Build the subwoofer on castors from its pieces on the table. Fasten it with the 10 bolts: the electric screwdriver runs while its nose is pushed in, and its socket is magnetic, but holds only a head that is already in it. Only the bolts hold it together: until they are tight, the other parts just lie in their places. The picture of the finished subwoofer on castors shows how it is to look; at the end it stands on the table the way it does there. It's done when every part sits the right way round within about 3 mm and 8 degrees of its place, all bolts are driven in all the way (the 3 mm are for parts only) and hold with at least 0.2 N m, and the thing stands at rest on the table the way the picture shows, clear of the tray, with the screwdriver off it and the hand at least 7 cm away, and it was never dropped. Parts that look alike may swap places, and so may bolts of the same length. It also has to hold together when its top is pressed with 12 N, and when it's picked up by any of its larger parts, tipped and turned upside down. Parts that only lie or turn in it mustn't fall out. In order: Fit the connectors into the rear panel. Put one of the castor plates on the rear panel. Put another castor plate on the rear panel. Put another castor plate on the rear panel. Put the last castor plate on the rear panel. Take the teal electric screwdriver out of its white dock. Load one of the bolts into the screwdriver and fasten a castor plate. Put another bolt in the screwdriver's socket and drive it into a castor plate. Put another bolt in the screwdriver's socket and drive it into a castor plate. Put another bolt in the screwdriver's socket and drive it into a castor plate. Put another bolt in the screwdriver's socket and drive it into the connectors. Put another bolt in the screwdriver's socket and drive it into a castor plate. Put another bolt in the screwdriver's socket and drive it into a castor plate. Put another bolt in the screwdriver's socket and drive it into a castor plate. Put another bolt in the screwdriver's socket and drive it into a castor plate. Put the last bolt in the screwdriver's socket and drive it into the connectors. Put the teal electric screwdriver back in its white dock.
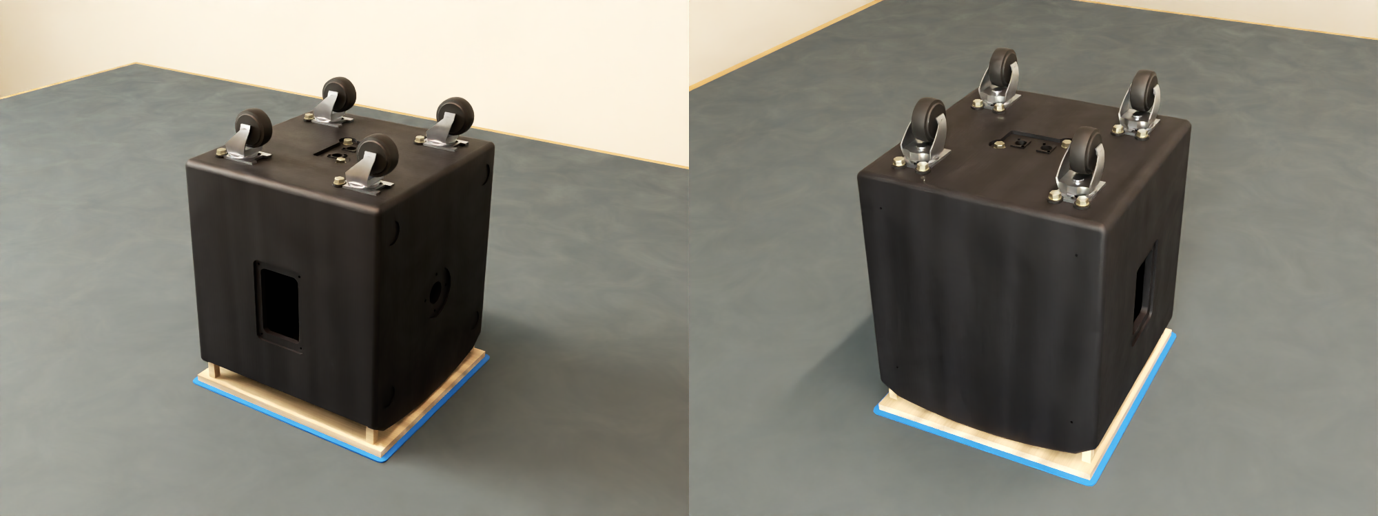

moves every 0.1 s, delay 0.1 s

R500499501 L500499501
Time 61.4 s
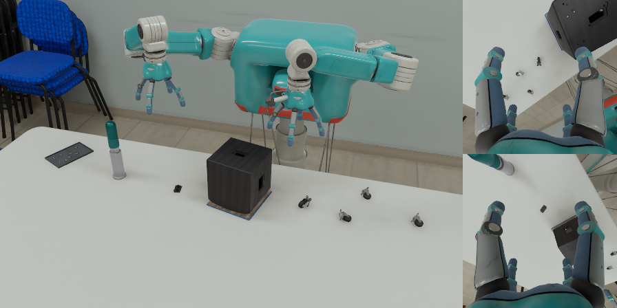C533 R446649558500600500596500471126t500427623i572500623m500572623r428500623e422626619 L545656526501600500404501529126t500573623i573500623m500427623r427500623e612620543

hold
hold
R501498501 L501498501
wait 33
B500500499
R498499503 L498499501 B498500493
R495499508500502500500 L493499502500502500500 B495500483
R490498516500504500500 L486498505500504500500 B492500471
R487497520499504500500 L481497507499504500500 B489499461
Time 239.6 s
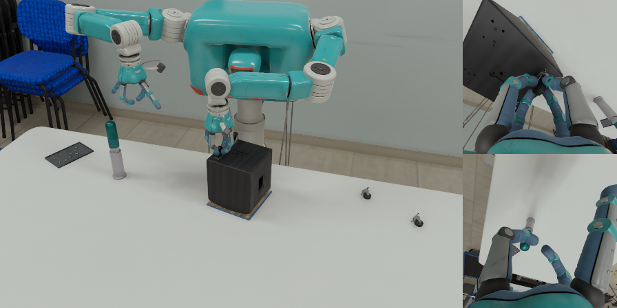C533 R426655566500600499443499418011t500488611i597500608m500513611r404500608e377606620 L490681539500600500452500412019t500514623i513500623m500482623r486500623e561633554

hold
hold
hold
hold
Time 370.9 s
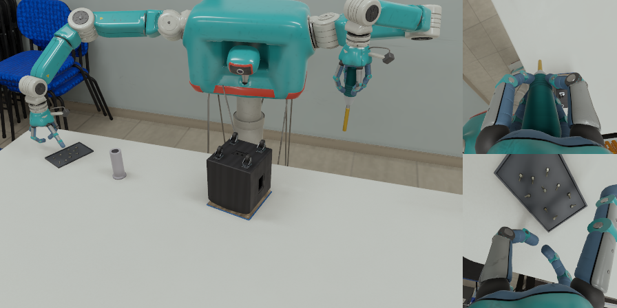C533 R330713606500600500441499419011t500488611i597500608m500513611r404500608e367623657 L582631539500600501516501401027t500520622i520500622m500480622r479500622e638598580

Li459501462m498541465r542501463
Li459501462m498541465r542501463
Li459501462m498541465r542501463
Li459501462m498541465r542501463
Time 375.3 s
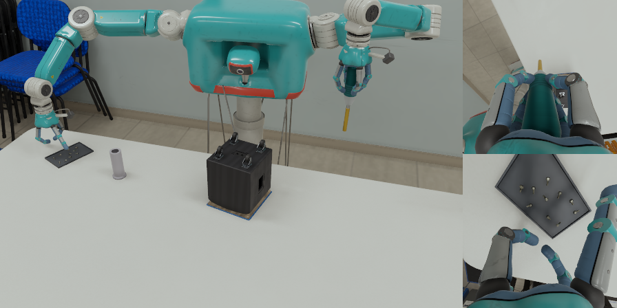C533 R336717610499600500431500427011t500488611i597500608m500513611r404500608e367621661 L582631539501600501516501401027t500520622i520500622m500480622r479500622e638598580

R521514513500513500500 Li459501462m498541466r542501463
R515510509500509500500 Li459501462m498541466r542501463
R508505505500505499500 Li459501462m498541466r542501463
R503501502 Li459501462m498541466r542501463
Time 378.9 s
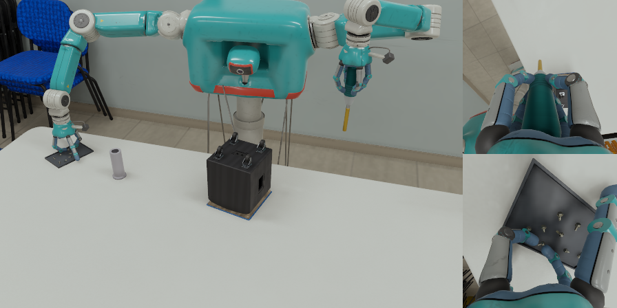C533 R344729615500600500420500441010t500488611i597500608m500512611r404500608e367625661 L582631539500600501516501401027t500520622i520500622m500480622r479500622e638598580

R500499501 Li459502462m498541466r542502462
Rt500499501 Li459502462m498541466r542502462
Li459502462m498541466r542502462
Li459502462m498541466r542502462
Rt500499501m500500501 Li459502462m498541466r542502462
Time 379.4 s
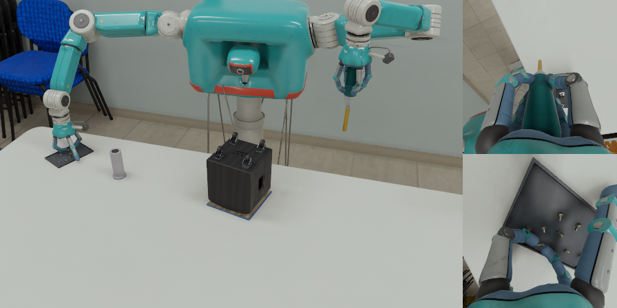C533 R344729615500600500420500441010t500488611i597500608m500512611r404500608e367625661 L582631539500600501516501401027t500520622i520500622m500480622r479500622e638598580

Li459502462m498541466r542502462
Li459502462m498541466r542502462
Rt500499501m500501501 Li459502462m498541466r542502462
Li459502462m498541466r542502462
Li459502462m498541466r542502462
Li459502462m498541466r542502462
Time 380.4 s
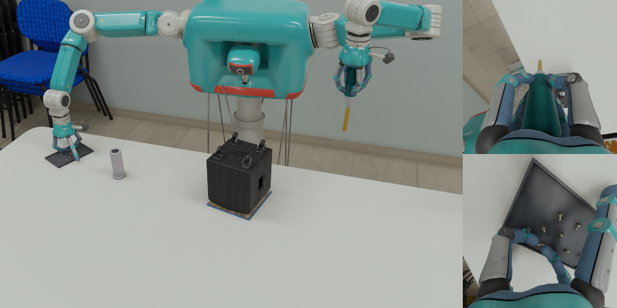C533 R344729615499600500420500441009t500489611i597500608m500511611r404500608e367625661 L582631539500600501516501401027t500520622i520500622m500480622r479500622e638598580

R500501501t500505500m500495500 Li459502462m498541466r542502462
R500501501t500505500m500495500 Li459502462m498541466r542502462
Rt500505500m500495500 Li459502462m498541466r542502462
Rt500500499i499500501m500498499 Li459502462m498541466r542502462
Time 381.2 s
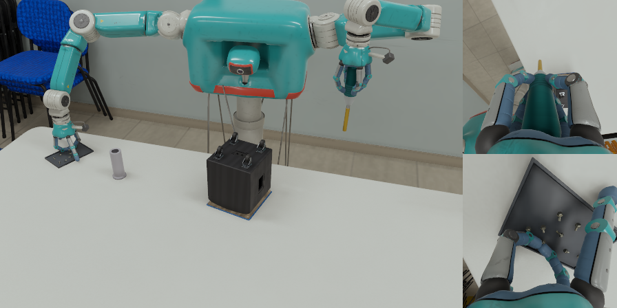C533 R344729615499600500420500441000t500494610i592500612m500506610r408500612e367625661 L582631539500600501516501401027t500520622i520500622m500480622r479500622e638598580

Rt500504498i495500504m500494496r505500504 Li459502462m498541466r542502462
Ri495500504m500493495r506500504 Li459502462m498541466r542502462
Ri494500504r506500504 Li459502462m498541466r542502462
Li459502462m498541466r542502462
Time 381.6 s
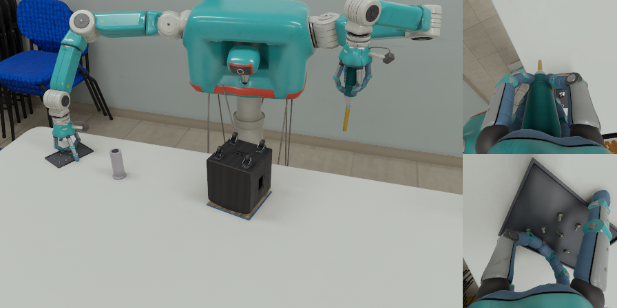C533 R344729615500600500420500441000t500495610i590500614m500506610r412500615e367625661 L582631539500600501516501401027t500520622i520500622m500480622r479500622e638598580

Rt500504497r506500504 Li459502462m498541466r542502462
Ri494500504e500507507 Li459502462m498541466r542502462
Li459502462m498541466r542502462e500500500
Li459502462m498541466r542502462
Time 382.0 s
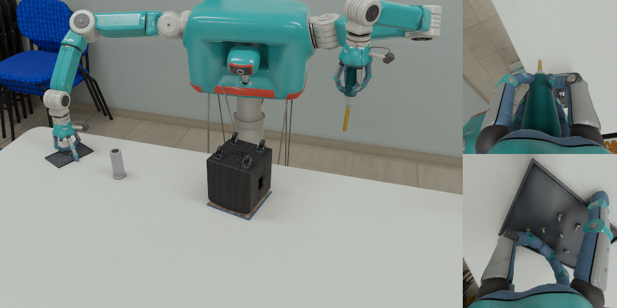C533 R344729615499600500420499441000t500495610i589500614m500506610r412500615e367626662 L582632539500600501516501401027t500520622i520500622m500480622r479500622e638599579

Rt500505497m500492495 Li459502462m498541466r542502462
R500500501t500507495i494500504m500489492r506500503 L500500501i459502462m498541466r542502462
R500499501i494500504 Li459502462m498541466r542502462
R500497501m500488491 Li459502462m498541466r542502462
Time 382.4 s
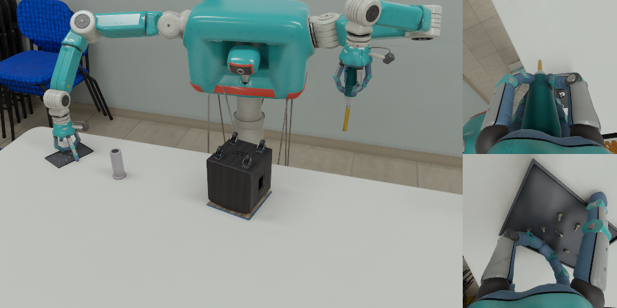C533 R344729615499600500420500441000t500495611i588500616m500506611r415500617e367626662 L582632539500600501516501401027t500520622i520500622m500480622r479500622e638598580

R500494501r506500503 Li459502462m498541466r542502462
Ri495500503r506500503 Li459502462m498541466r542502462
R499496500r505500503 Li459502462m498541466r542502462
Ri496500502r504500502 Li459502462m498541466r542502462
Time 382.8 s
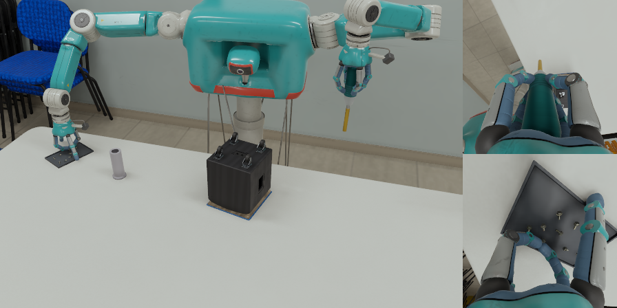C533 R344728615500600500420500441000t500495611i585500617m500506611r421500620e367625662 L582631539500600501516501401027t500520622i520500622m500480622r479500622e638598580

Ri496500503r504500502 Li459502462m498541466r542502462
Ri495500503 Li459502462m498541466r542502462
Ri496500502 Li459502462m498541466r542502462
Ri498500501 Li459502462m498541466r542502462
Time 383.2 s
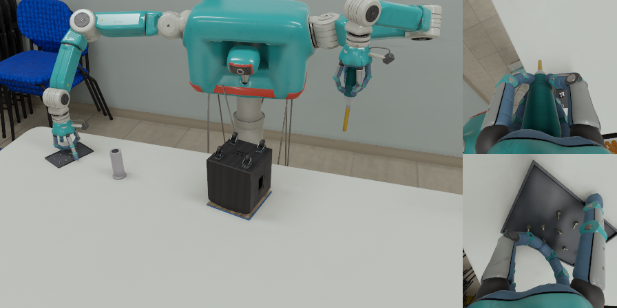C533 R344728615500600500420500441000t500495611i585500618m500506611r423500621e367625662 L582631539500600501516501401027t500520622i520500622m500480622r479500622e638598580

Ri497500502 Li459502462m498541466r542502461
Ri495500503 Li459502462m498541466r542502461
Ri496500503 Li459502462m498541466r542502461
Ri497500502 Li459502462m498541466r542502462
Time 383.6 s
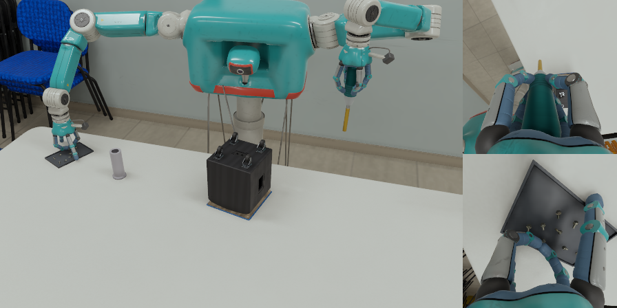C533 R344728615500600500420500441000t500495611i585500618m500506611r424500621e367625662 L582631539500600501516501401027t500520622i520500622m500480622r479500622e638598580

Li459502462m498541466r542502462
R500499501i499500500 Li459502462m498541466r542502461
Li459502462m498541466r542502461
Li459502462m498541466r542502461
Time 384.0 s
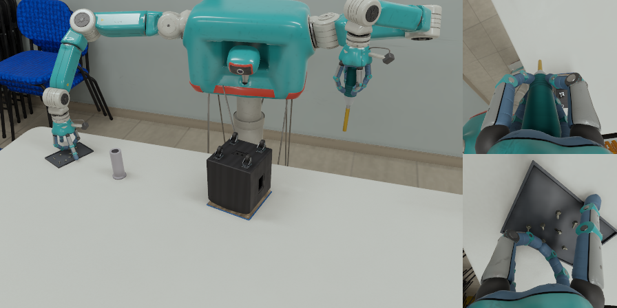C533 R344728615500600500420500441000t500495611i584500618m500506611r424500621e367625663 L582631539500600501516501401027t500520622i520500622m500480622r479500622e638598580

R500499501500500500500 Li459502462m498541467r542502462
Li459502462m498541467r542502462
Li459502462m498541466r542502461
Li459502462m498541466r542502461
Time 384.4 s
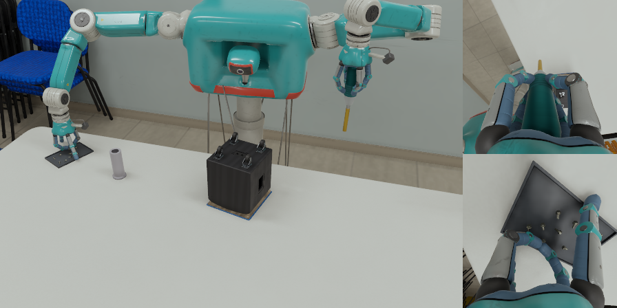C533 R344728615500600500420500440000t500495611i584500618m500506611r424500621e367625663 L582631539500600501516501401027t500520622i520500622m500480622r479500622e638598580

Li459502462m498541466r542502461
Li459502462m498541467r542502462
Li459502462m498541467r542502462
Li459502462m498541466r542502461
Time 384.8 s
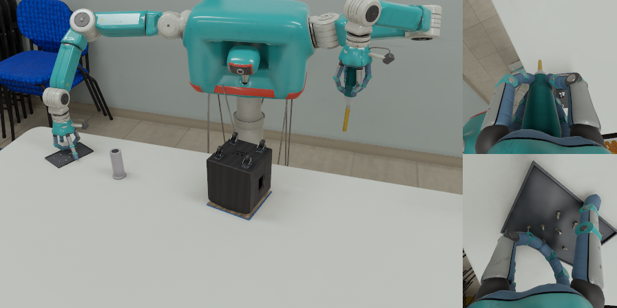C533 R344728615500600500420500440000t500495611i584500618m500506611r424500621e367625663 L582631539500600501516501401027t500520622i520500622m500480622r479500622e638598580

Li459502462m498541466r542502461
Li459502462m498541466r542502461
Li459502462m498541467r542502462
Li459502462m498541467r542502462
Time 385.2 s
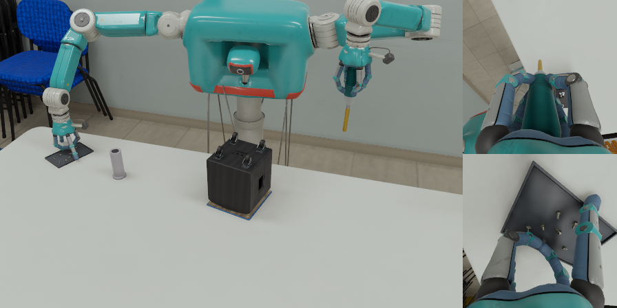C533 R344728615500600500420500440000t500495611i584500618m500506611r424500621e367625663 L582631539500600501516501401027t500520622i520500622m500480622r479500622e638598580

Li459502462m498541466r542502461
Li459502462m498541466r542502461
Li459502462m497541467r542502462
Li459502462m497541467r542502462
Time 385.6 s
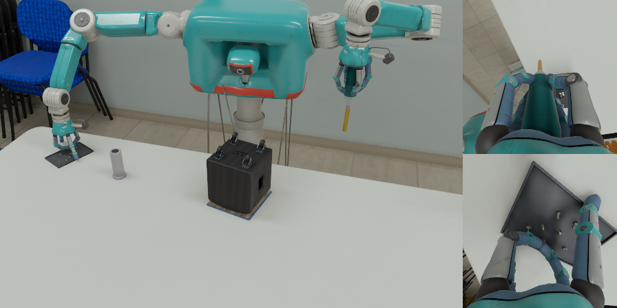C533 R344728615500600500420500440000t500495611i584500618m500506611r424500621e367625663 L582631539500600501516501401027t500520622i520500622m500480622r479500622e638598580

R501498501 L498497502i459502462m497541466r542502461
R505495499499499499500 L492497503500500501500i459502462m497541466r542502461
R511490496497498497500 L484497505501500503500i459502462m497541467r542502462
R520482491495497495500 L472497508502501505500i459502462m497541467r542502462
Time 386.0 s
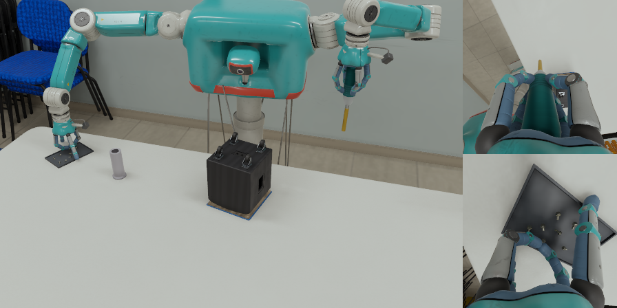C533 R346727614501600499420500440000t500495611i581500620m500506611r424500622e367623663 L580631540499600501516501401027t500520622i520500622m500480622r479500622e637599578

R528475489494496493500 L461497511503501507500i459502462m497541467r542502462
R532471487494496491500 L455497512503501509500i459502462m497541466r542502461
R534470485493496490500 L453497513503501509500i459502462m497541467r542502462
R535470483492496491500m500488490 L452497513503501509500i459502462m497541467r542502462
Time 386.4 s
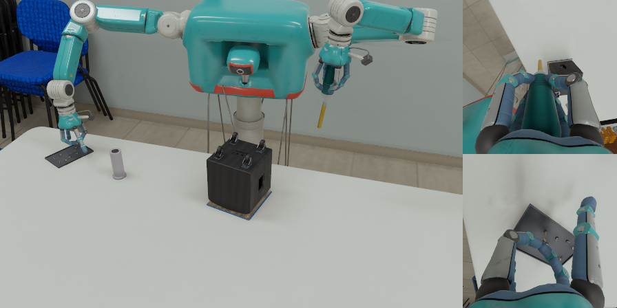C533 R358716609513599490424503435000t500495611i581500620m500506611r424500622e368614666 L562631544488599505514507401027t500520622i520500622m500480622r479500622e629600571

R536470482492496491500 L451497512502501509500i459502462m497541467r542502462
R535469483491495491500 L451497512502501509500i459502462m497541467r542502462
R535470485491495491500 L452497512503501509500i459502462m497541467r542502462
R536475484491496491500 L453497512503501510500i459502462m497541467r542502462e475502486
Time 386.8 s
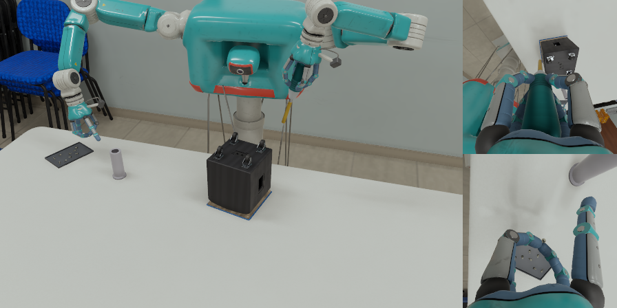C533 R374704601526594479429504430000t500495611i580500620m500506611r424500622e369607668 L540631549476597509511512401027t500520622i520500622m500480622r479500622e618601563

R538482483491496491500 L453499513503501510500i459502462m497541467r542502462
R539489482491496491500 L454503512503501509500i459502462m497541467r542502462
R541494481491496491500 L455508511502501509500i459502462m497540467r542502462
R543497481491496491500 L456513511502501509500i459502462m497540467r542502462
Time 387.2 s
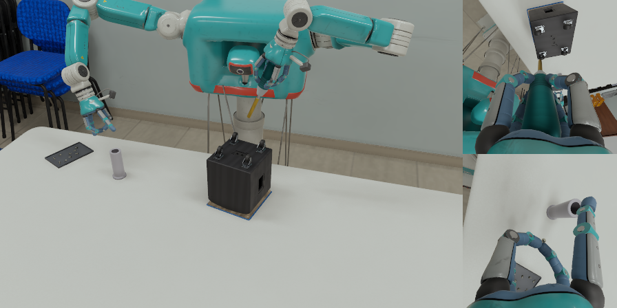C533 R391697593540587470434504425000t500495611i580500620m500506611r424500622e369608667 L519633553463592514508518402027t500520622i520500622m500480622r479500622e607604557

R544499481491496492500 L456516512503501509500i459502462m497540467r542502462
R543500481491496493500 L456518511503501510500i459502462m497540467r542502462
R541501482491497493500 L456518510502501510500i459502462m497540467r542502462
R533502485492498494500 L457518511502501509500i459502462m497540467r542502462
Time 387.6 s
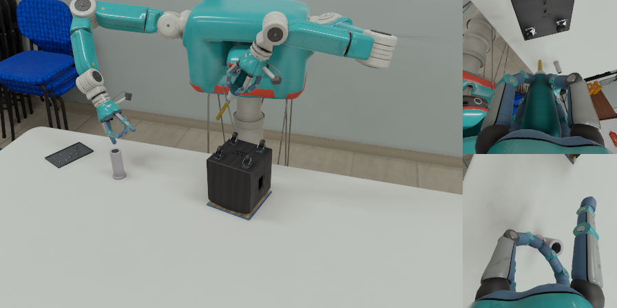C533 R411697584552577462439501421000t500495611i580500620m500506611r424500622e367618663 L499641558451585518503522403027t500520622i520500622m500480622r479500622e595612553

R524504490495498495500 L456518513502501509500i459502462m497540467r542502462
R514505496497499497500 L456518512502501510500i459502462m497540467r542502462
R505504499 L456518512502501510500i459502462m497540467r542502462
R501501501 L456518511502500509500i459502462m497540467r542502462
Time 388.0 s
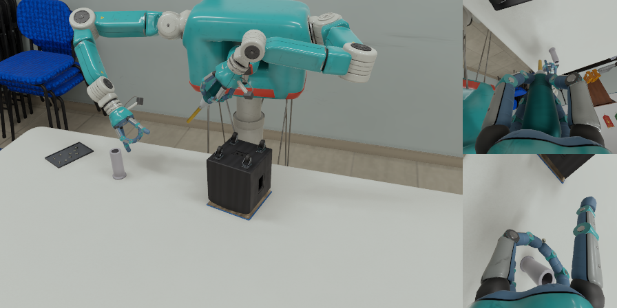C533 R420700581557571458441499419000t500495611i580500620m500506611r424500622e367625661 L480650563440577522498526403027t500520622i520500622m500480622r479500622e581621551

L457518511502500509500i459502462m497540467r542502462
R500499501 L459520511502501508500i459502462m497540467r542502462
L463522511501501506500i459502462m497540467r542502462
L466524512500500503500i459502462m497540467r542502462
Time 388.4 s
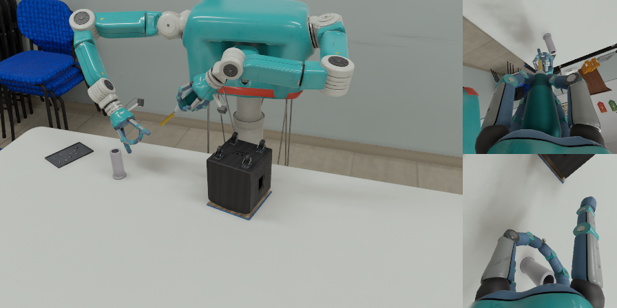C533 R420700580557571458441499419000t500495611i580500620m500506611r424500622e367625661 L461659567431568525494529404027t500520622i520500622m500480622r479500622e568630553

L469524512i459502462m497540467r542502462
L476521510i459502462m497540467r542502462
L482516507i459502462m497540467r542502462
L489509505i459502462m497540467r542502462
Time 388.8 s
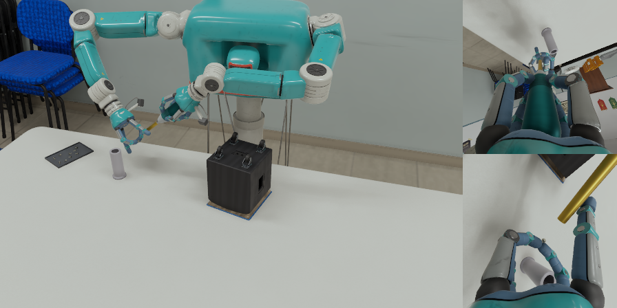C533 R420700580557571458441499419000t500495611i580500620m500506611r424500622e367625661 L448669572430567525493529404027t500520622i520500622m500480622r479500622e557636556

L495504503i459502462m497540467r542502462
L499500501i459502462m497540467r542502462
L500498501500500501500i459502462m497540467r542502461
Li459502462m497540467r542502461
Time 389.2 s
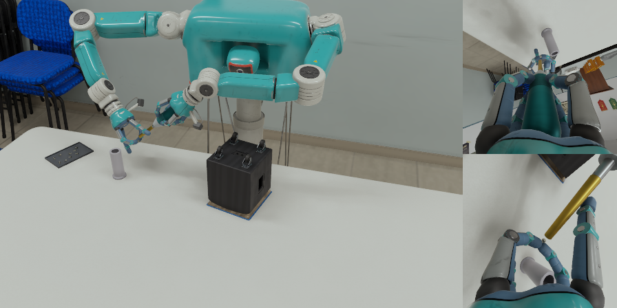C533 R420700580557571458441499419000t500495611i580500620m500506611r424500622e367625661 L446672572430567525493528404027t500520622i520500622m500480622r479500622e555637557

Li459502462m497540467r542502462
Li459502462m497540467r542502463
Li459502461m497540467r542502462
Li459502462m497540467r542502462
Li459502462m497540467r542502462
Li459502461m497540467r542502462
Li459502461m497540467r542502462
Li459502461m497540467r542502462
Li459502461m497540467r542502462
Li459502461m497540467r542502462
Li459502461m497540467r542502462
Li459502461m497540467r542502462
Li459502461m497540467r542502462
Li459502461m497540467r542502462
Li459502461m497540467r542502462
Li459502461m497540467r542502462
Li459503461m497540467r542502462
Li459503461m497540467r542503462
Li459503461m497540467r542503462
Li459503461m497540467r542503462
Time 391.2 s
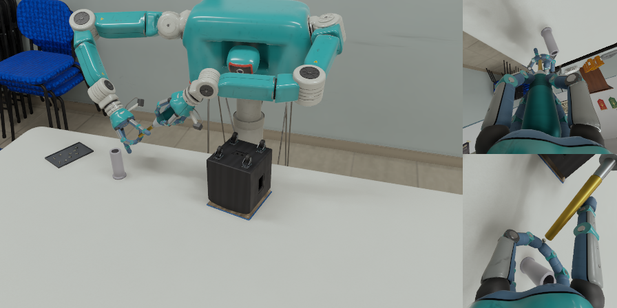C533 R420700580557571458441499419000t500495611i581500620m500506611r424500622e367625661 L446672572430567525493528404027t500520622i520500622m500480622r479500622e556637557

Li459503461m497540467r542503462
Li459503461m497540467r542503462
Li459503461m497540467r542503462
Li459503461m497540467r542503462
Li459503461m498540467r542503462
L501500499i459503461m498540467r542503462
L502504497i459503461m498540467r542503462
L501506496i459503461m498540467r542503462
L500506497i459503461m498540467r542503462
